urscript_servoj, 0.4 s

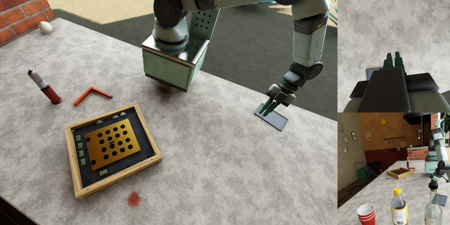R joints -90 61 8 85 -42 55 137, 51 487 86, 46 -14 -88, -21 -98 5, 11. Camera 604 231 644, -51 -19 -84, -44 89 6
servoj([-1.5733, 1.0625, 0.1405, 1.4817, -0.7360, 0.9671, 2.3987])
rq_move(226)

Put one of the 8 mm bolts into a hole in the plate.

servoj([-1.7043, 1.1953, 0.1184, 1.3012, -0.7607, 1.0181, 2.4497])
